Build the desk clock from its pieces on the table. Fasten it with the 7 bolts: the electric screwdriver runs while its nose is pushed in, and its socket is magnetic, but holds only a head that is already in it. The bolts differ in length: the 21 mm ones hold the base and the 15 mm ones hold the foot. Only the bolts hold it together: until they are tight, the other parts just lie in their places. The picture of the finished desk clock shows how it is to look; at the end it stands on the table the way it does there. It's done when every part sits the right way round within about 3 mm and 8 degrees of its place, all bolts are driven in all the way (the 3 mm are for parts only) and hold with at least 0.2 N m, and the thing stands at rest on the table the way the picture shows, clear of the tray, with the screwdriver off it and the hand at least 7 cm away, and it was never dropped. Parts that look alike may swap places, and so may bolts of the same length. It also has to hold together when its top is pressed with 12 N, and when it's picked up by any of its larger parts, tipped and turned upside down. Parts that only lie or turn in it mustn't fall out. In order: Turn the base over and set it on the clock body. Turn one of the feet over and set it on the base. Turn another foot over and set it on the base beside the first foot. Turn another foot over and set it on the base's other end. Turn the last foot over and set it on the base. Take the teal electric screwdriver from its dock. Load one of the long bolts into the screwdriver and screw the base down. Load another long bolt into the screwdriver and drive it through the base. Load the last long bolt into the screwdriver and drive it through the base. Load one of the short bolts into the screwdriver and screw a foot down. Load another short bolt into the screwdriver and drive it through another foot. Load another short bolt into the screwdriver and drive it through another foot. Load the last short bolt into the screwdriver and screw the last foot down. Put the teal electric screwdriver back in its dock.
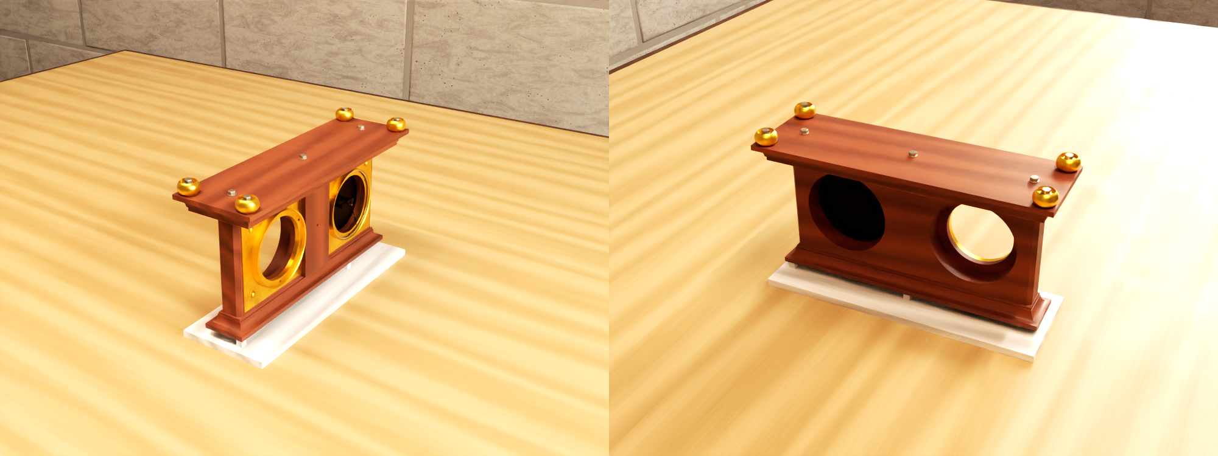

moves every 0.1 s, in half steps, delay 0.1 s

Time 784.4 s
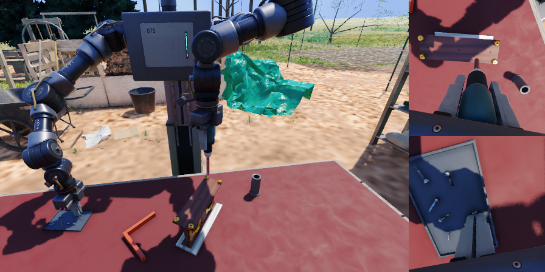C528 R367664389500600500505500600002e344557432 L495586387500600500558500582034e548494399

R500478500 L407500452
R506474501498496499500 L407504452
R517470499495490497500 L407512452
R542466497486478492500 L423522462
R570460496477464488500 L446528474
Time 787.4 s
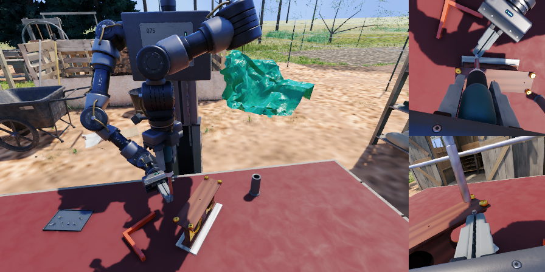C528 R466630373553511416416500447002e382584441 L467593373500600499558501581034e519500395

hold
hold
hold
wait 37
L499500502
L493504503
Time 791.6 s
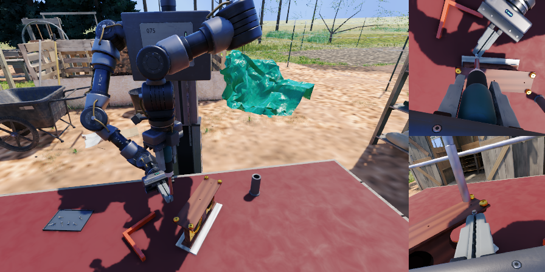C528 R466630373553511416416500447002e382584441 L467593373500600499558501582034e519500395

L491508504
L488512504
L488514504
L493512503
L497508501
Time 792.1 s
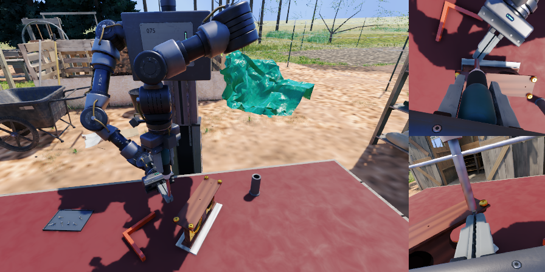C528 R466630373553511416415500447002e382584441 L465596373500600499558500581034e517503395

L500504500
L500502500500494500500
L500500500500478500500
L500498500500460500500
R500496500498500499500 L502500501500450500500
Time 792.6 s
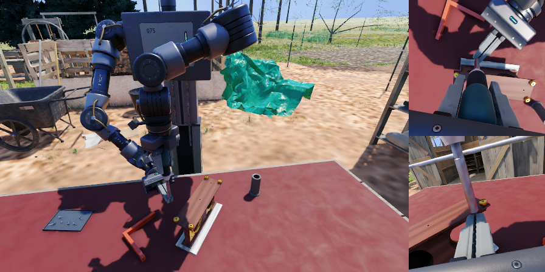C528 R466630373553511416415500447002e382584441 L465597373500600500550500587034e516503395

L501500503500458500500e500498500
L501500503500484500500e494484501
L499496502
L498498503500488500500
L497496501500466500500
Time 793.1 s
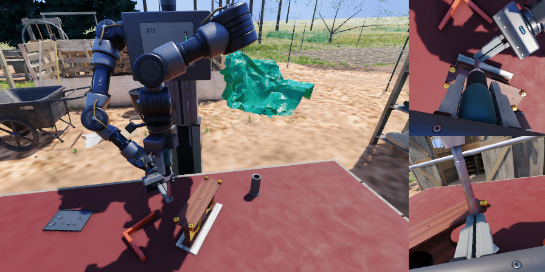C528 R466630373553510416415500447002e382584441 L465597373500600499529501596034e516503395

L499498502502452501500
L500498500502456501500
L501498503502482501500
hold
L499498502500490500500
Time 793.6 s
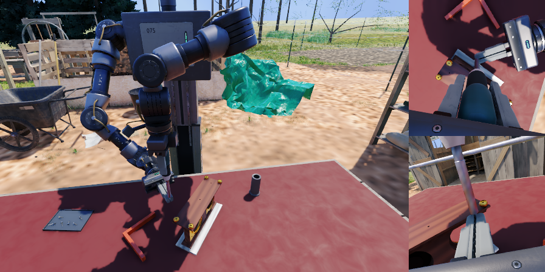C528 R466630373553510416416500447001e382584441 L465597373500600499506501600034e517504395

L499498502500466500500e500500500
L499498502500452500500e497492501
L499498502502456501500
L499498502502484501500
hold
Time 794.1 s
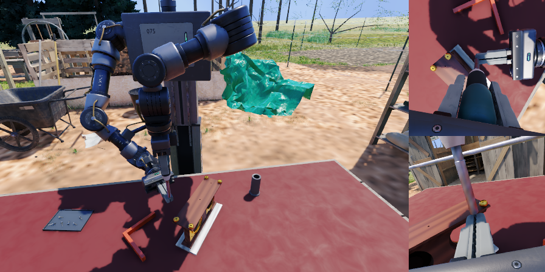C528 R466630373553510416416500447001e382585441 L465597373501600499478501598034e516504395

L502498501500490500500
L502498501500466500500
L500498500500452500500e502498501
Re503498499 L500498500500456500500e497488501
L499500502500484500500
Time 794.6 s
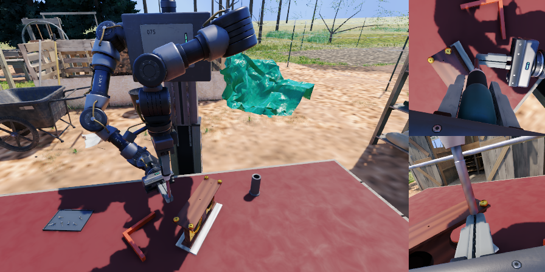C528 R466630373553511416415500447002e381586440 L465598373501600499455501589034e516504395

L500498500500506500500
L501504503500506500500
L500500500500498500500
hold
hold
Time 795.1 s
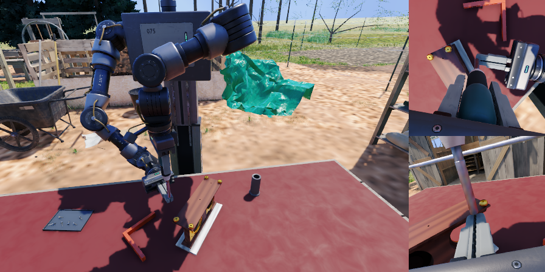C528 R466630373553511416415500447002e382584440 L465597373501600499456501590034e516503395

hold
hold
hold
hold
hold
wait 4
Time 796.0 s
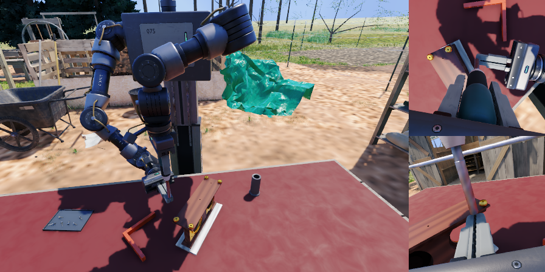C528 R466630373553511416415500447002e382584440 L465597373501600499456501590034e516503395

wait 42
R502498501500500500515
R502498501500500500514
hold
R499502502
hold
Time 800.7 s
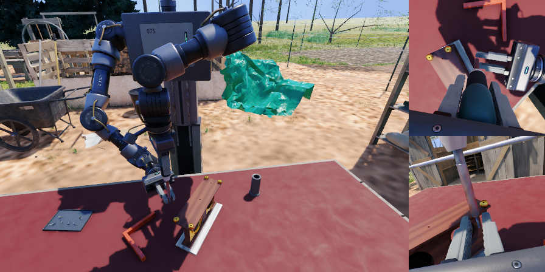C528 R466630373553511416415500447016e382584440 L465598373501600499456501590034e516504395

hold
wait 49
R498498503 L500494500
R496498507 L500490500
R493500512 L501482503
R491502515 L501474503
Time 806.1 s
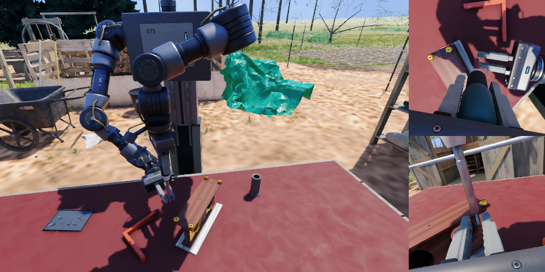C528 R465630374553511416415500447016e381584441 L465596373501600499456501590034e516503395

R488500519 L501470503
R486498519501500498500 L499470502
R476502520509502494500 L499470502
R461506521519502488500 L501470498
R434510516536506475500 L520476503
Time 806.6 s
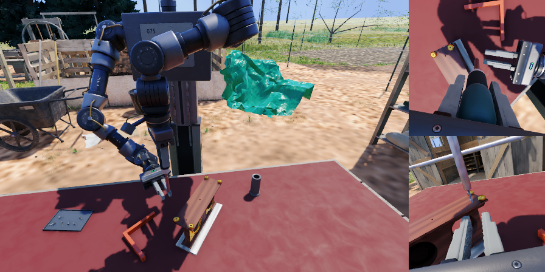C528 R460631379553514416415506447016e375584443 L465589373501600499456501590034e517498396

R408514509555512464500 L542486507
R391518501570520454500e387452504 L570500512
R394518493577526451500 L587512516
R399520489579532452500 L594524518e589506503
R400522490580538453500 L596532516
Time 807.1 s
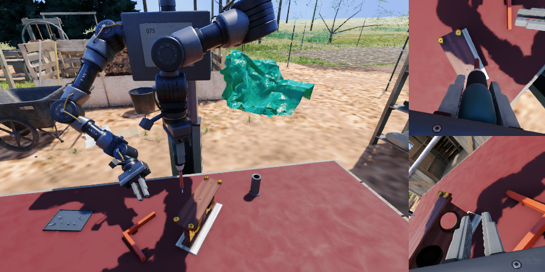C528 R436635379548541423421558481016e350573444 L481590376501600499456501590034e533497396

R403520494579546455500 L575536516
R404518495577552456500 L548536513
R408516497573556461500 L521526508
R409518498574562463500e459454491 L508514502
R413518500571566469500 L502506501
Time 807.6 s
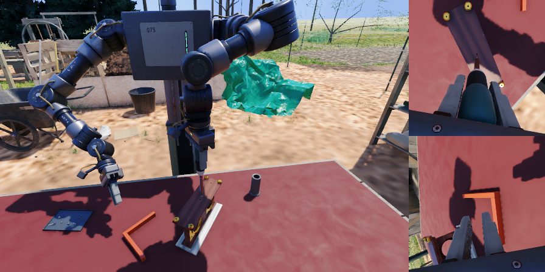C528 R413639378537570439454571554016e335561445 L492598378501600499456501590034e543502397

R412516498569570472500
R412514498566574477500
R413514500563578482500
R408514500559582487500
R405516498557586491500e519482465
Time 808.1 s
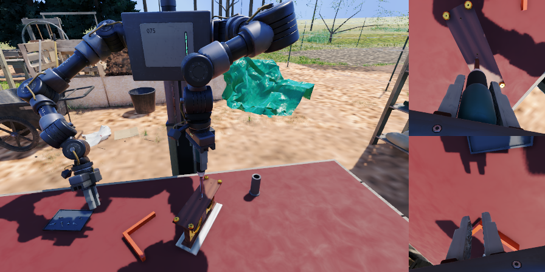C528 R391643377521591464516533593016e333555441 L492598378501600499456501590034e543502397

R399518497551588496500
R394522493548588502500
R393528495544584506500 L500498500
R394534496539578510500
R417538498529560511500
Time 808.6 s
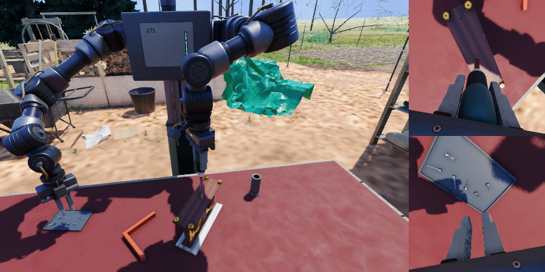C528 R365648376505600492576501565016e341554432 L492598378501600499456501590034e543502397

R445540497518542509500
R477532500509522505500
R493520500
R500508500
hold
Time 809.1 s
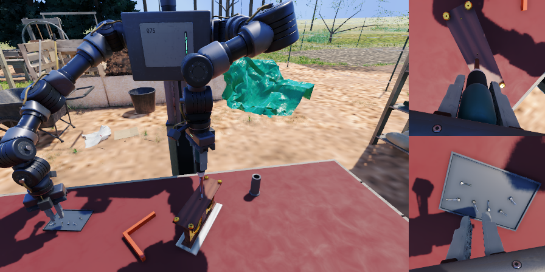C528 R358655376500600501587500549016e349555428 L492598378501600499456501590034e543502397

hold
hold
hold
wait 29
L498498499
L495498497
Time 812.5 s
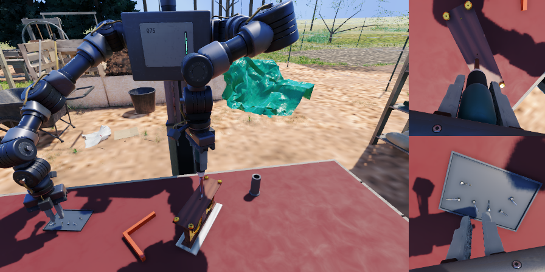C528 R358655376500600500587500549016e349555428 L492598378501600499456501590034e543502397

L490498496
L490502496
L493504496
L497506498
L498504499
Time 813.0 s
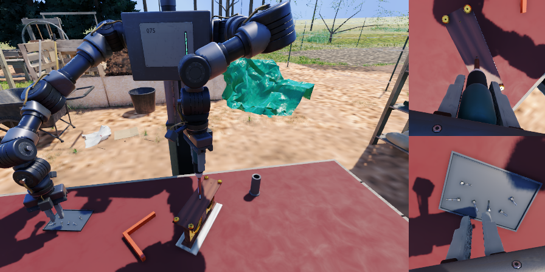C528 R358655376500600500587500549016e349555428 L491599377501600499456501590034e541503396

L500504500
L500502500
L500502500
L499502502
L499506502
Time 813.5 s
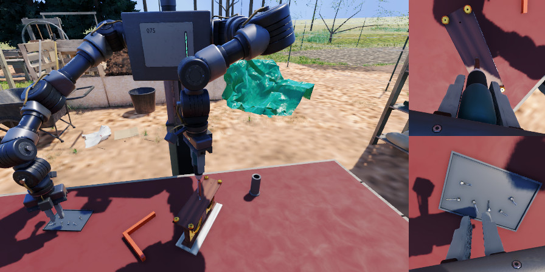C528 R358655376500600500587500549016e349555428 L490600377501600499456501590034e541504396

L502508501
L502510501
L500508500
L500508500
L500508500
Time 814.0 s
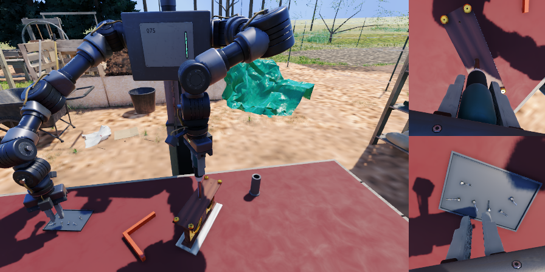C528 R358655376500600500587500549016e349555428 L491603377501600499456501590034e541506396

L500508500
L500498500
hold
hold
hold
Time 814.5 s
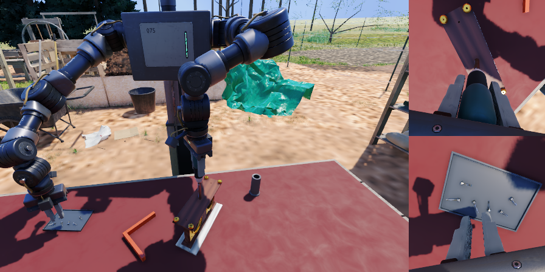C528 R358655376500600500587500549016e349555428 L491603377501600499456501590034e541506396

hold
hold
hold
hold
hold
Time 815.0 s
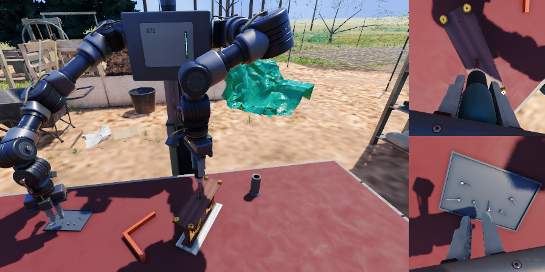C528 R358655376500600500587500549016e349555428 L491603377501600500456501590034e541506396

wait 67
R500500500500500500494
L499502502
R502504501 L499506502
R501506503 L499510502
R501510503 L500512500
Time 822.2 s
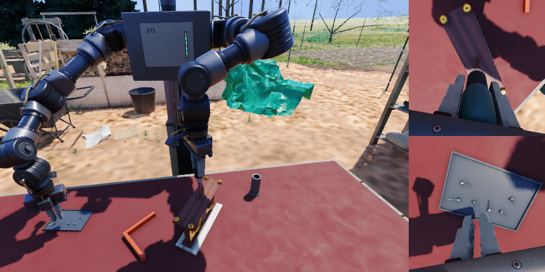C528 R358655376500600500587500549010e349556428 L490604377501600499455501590034e540506396

R499512502 L500512500
R500514500
R500514500
R500512500
R497512501
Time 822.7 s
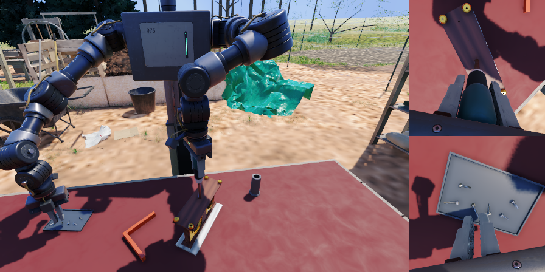C528 R358658376500600500587500549010e351557427 L490604377501600499455501590034e540507396

R498512499 L502508501
R501514498
R501514498
R501512498 L500510500
R499510497
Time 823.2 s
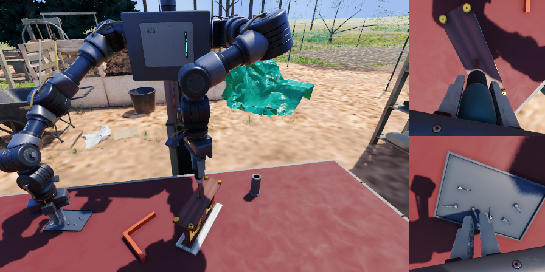C528 R358661376500600500587500549010e354559427 L491604377501600499456501590034e540507396

R501508498
R500506500
R500504500
hold
hold
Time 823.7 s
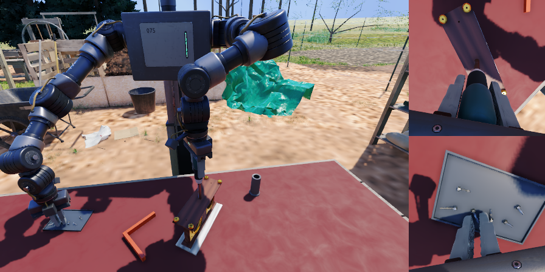C528 R357663376500600500587500549010e356559426 L490605377501600499455501590034e540507396

L502510501
hold
hold
hold
hold
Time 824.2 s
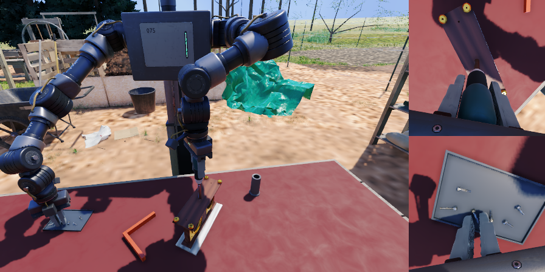C528 R358663376500600500587500549010e356559426 L491605377501600499455501590034e540507396

L500508500
hold
L500510500
hold
hold
